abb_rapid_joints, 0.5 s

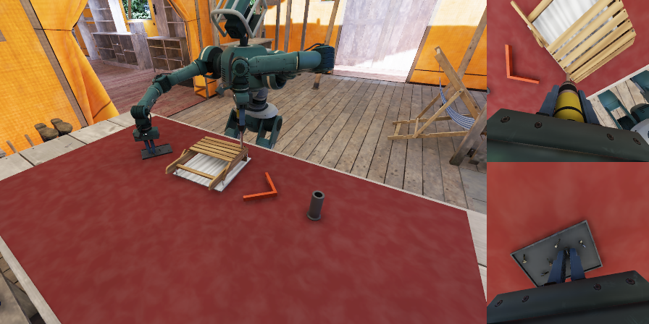R joints 74 28 -84 62 -102 82 -15, 578 -208 15, 0 0 -100, 76 -65 0, 10. L joints 123 56 -113 114 -72 87 9, 407 242 223, 1 -1 -100, -71 -70 0, 34. Torso joints 330. Base. Camera 1087 734 598, -67 -48 -57, -57 82 -2
T_ROB_R: MoveAbsJ [73.8,28.0,-83.6,62.2,-102.2,82.1,-15.0], vmax, fine, tool0;
T_ROB_R: g_MoveTo 10.0;
T_ROB_L: MoveAbsJ [122.9,55.8,-113.5,114.0,-72.1,86.7,8.6], vmax, fine, tool0;
T_ROB_L: g_MoveTo 34.2;
Set_torso [329.9];
Set_base [0.0,0.0,0.0];

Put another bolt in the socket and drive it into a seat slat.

T_ROB_R: MoveAbsJ [73.7,28.0,-83.7,62.2,-102.2,82.0,-15.1], vmax, fine, tool0;
T_ROB_R: g_MoveTo 7.0;
T_ROB_L: MoveAbsJ [122.7,55.6,-113.5,114.0,-72.2,86.7,8.7], vmax, fine, tool0;
T_ROB_L: g_MoveTo 0.0;
